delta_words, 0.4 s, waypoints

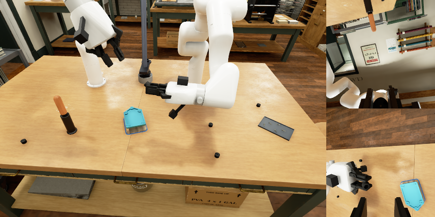R -159 242 545, 45 87 -20, -88 47 5, 38. L -32 362 542, -99 -5 14, -13 -21 -97, 20. Camera 1427, 0 64 77, 100 -1 0

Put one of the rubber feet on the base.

R right 37 down 16 near 29 tipaway 1 cw 8 tipright 11 L left 23 up 35 near 15 tipaway 22 ccw 2 tipleft 4 close 20
